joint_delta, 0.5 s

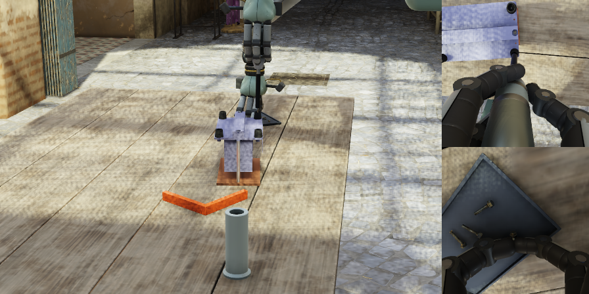R joints 66 52 -105 67 -52 1 27, 516 -443 4, 1 3 -100, 17 98 3, 0, tips 0 -8 128, 23 94 136, 0 5 130, -23 90 139. L joints 109 -4 -114 96 -64 16 -80, 448 -78 269, 1 2 -100, 0 -100 -2, 24, tips 0 18 144, 23 1 145, 0 -24 146, -23 3 143. Torso joints 833. Camera 193 1647 568, 19 -94 -29, -98 -20 -1

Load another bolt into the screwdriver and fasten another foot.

R500497499497498498501500t500503498i500500500m500496498r500499500 L497498499500501497502485t500482492i500501500m500526489r500500500
